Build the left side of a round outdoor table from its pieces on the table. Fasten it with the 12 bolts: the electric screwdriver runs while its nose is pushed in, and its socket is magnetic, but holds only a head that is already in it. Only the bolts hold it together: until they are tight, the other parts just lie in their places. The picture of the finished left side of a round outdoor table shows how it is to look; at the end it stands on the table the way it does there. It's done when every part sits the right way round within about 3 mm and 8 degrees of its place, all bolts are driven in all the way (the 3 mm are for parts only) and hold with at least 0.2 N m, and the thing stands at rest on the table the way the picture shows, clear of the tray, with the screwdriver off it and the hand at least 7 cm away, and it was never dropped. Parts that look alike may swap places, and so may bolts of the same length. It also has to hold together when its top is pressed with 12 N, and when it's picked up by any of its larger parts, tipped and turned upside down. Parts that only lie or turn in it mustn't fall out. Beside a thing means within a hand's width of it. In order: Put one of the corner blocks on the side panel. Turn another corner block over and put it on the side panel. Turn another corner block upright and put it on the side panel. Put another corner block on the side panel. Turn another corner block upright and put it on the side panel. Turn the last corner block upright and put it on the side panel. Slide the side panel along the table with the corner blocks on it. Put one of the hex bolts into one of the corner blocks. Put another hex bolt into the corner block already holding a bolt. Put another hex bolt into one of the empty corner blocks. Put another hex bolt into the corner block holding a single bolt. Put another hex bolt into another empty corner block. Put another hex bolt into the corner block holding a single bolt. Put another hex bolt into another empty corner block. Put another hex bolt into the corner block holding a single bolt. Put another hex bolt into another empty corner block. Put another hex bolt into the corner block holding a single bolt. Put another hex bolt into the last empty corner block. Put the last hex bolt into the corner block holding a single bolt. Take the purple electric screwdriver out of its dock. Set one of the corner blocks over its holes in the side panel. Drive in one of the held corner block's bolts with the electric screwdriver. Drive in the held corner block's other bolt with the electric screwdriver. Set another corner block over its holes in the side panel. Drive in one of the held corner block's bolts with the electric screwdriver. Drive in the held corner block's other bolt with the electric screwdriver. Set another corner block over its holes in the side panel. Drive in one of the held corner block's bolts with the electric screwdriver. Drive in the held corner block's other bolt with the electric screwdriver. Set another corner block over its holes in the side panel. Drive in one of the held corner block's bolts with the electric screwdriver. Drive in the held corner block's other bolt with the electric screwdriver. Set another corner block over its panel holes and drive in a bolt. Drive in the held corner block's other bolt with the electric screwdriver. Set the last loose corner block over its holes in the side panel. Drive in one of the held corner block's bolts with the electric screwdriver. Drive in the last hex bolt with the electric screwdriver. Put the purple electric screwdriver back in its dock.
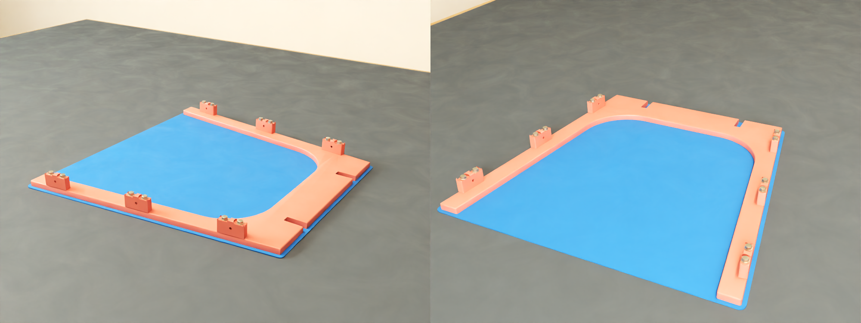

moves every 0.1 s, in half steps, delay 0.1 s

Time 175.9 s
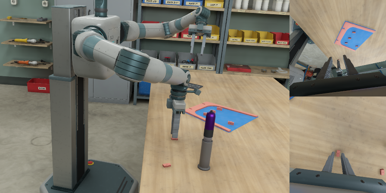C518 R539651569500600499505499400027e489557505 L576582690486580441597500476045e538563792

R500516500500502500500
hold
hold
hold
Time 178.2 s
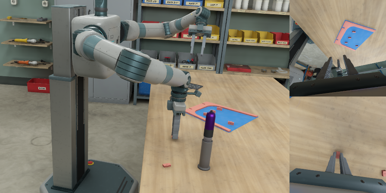C518 R540651569500600500504500400015e490557506 L575582688486579441597500476045e538562791

R515422529511504497500 L495520416493500502500
R526416550518506496500 L493524401491500502500
R538422574528510495500e512476509 L493524393491500502500
R549428596537512493500 L494524389489498501500e547522440
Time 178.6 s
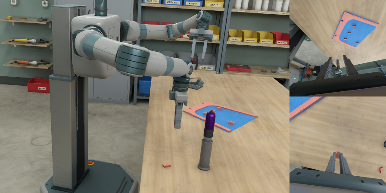C518 R543639574502600506501506400015e489553505 L575586674485577438597500476045e544565785

R557434612543514493500 L494524389489498501500
R561434620545516493500 L494522389489498501500
R563434622547516494500e534512519 L493524395491500502500
R562436624547516494500 L494528399491500502500
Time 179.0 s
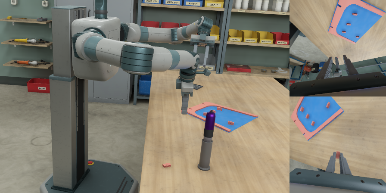C518 R552628592506596529494529405015e493551508 L574590656484573434597500477045e552569775

R563436622549516494500 L493534411
R563436622549514494500 L490540423494500500500
R558438615547514496500e535530526 L488540437
R553442605542512497500 L488538451
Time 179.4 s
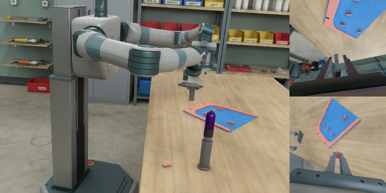C518 R562618613511584553487554417015e499554512 L574596641483571431597500476045e557573765

R544452584534510497500 L489530464
R533460563528506497500 L492520475
R519476538517504498500 L493514486
L494506492
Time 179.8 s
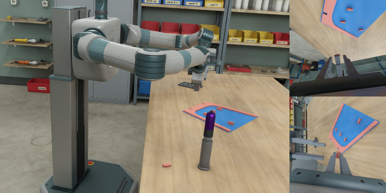C518 R570610626515573567484569429015e504558516 L572602635483570431597500476045e559577760

L497502497
hold
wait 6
R498498501 L497502497
L496508493500500500494
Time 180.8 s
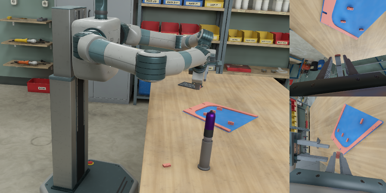C518 R570610628516571568484570431015e505559517 L572602634483570431597500476045e559578759

L493516486
L491522479
L490526475
L490526475
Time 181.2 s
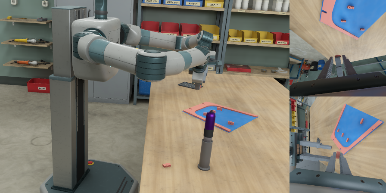C518 R570610628516571568484570431015e505559517 L571605632483570431597500476039e560579758

L491520479
L492514483500500500500
L494508490
hold
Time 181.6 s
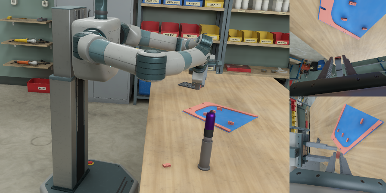C518 R570610628516571568484570431015e505559517 L570609628483570431597500476039e560582755

hold
L498500499500500500460
hold
hold
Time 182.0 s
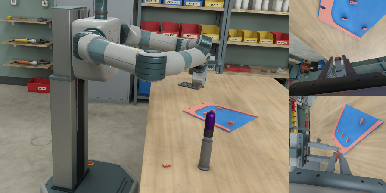C518 R570610628516571568484570431015e505559517 L570609628483570431597500476028e561582754

hold
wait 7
R498498499501500498514
R498498499501500498512
hold
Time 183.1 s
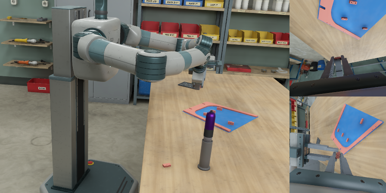C518 R570610628516571568484570431029e505559517 L570610628483570431597500476028e561582754

R498498501500500500500
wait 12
R497494497
R496488491
R493478480 L499500502
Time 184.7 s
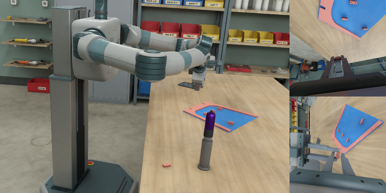C518 R570609628516571569484570431027e505559516 L570609628483570431597500476028e561582754

R490466468 L502502501502500499500
R484462452498498499500 L510510501509502496500
R478464436494498498507 L523518500519504493500
R470478418488494497500 L541534501530506487500
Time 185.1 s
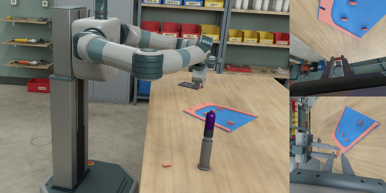C518 R569605623516571568484570431027e501558514 L571610628483571432597500476028e561582754

R462492403483492495500 L562550500542510482500
R455508391478488496500 L578562502552514477500
R450520383474486495500 L586568504559516474500
R448526378472484495500e435490464 L592570506561516475500
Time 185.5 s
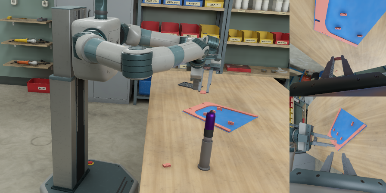C518 R564603608515576563488564424034e492555507 L580618628486585449595498470028e566576742

R448530378470482496500 L591570508562516475500
R448530378470482496500 L582570510558514478500
R448534378471482499500 L570574508548514482500
R448532378471482499500 L552576508537510487500
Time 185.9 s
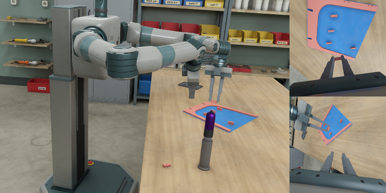C518 R556608587512585551498552415034e480554501 L595630628494598482592498460028e570568721

R448530378471482499500 L533574507523506492500
R446530378471480499500 L519566507512504493500
R446528378471480499500 L509554506505502495500
R446528376471480501500 L501536502
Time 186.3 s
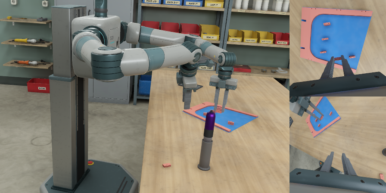C518 R547613566509592539508538408034e468555496 L602643629499600499590500456028e570570709

R448528376471482501500 L498522501
R448530376470482502500
R446530376472480503500
R446528376472480503500
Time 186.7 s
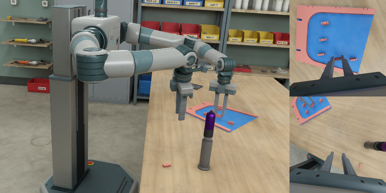C518 R539619545506597524519523404034e457556493 L602648629500600500590500455028e569573708

R446526376472480503500
R448524383474482503500
R454522393476482504500 L499498502
R463518414480486505500
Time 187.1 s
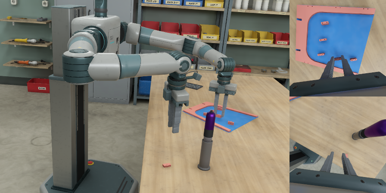C518 R531624524503599510529509405034e447557492 L602648629500600500590500455028e569573708

R472512435484488504500
R482506460
R489502480494496500500
hold
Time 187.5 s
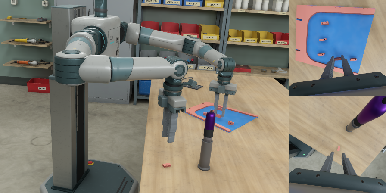C518 R526626512500600501536501407034e442558491 L602648629500600500590500455028e569573708

hold
hold
hold
hold
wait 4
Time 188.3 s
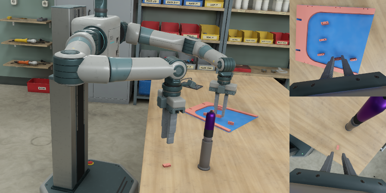C518 R525627511500600500537500407034e442558491 L602648629500600500590500455028e569573708

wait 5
L497500503
L497504503
L497508503
L497510503
L497510503
L497510503
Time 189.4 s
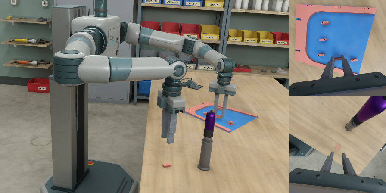C518 R525627511500600500537500407034e442558491 L602649630500600500590500456028e569573708

L499508504
L499506504
L499504502
L498504501
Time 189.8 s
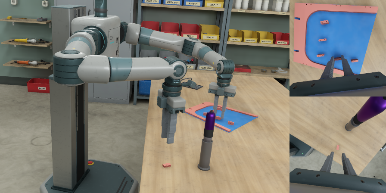C518 R525627511500600500537500407034e442558491 L602651630500600500590500455028e569574709

L498504501
hold
L499502502
L499502502
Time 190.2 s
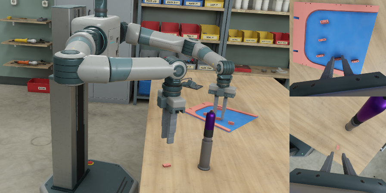C518 R525627511500600500537500407034e442558491 L602652630500600500590500455028e569575708

hold
L499498502
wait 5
L498498501500500500514
L497498503500500500513
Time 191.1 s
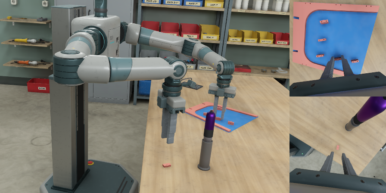C518 R525627511500600500537500407034e442558491 L602652630500600500590500455028e569575708

hold
hold
L499498502
hold
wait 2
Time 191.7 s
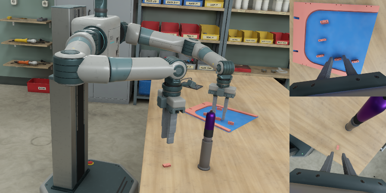C518 R525627511500600500537500407034e442558491 L602652630500600500590500455041e569575708

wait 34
R499502502 L499490502
R499510502 L499480502
R499522502 L497460505
R499534502 L495440509498500501505
R499546502 L489420520493498502500
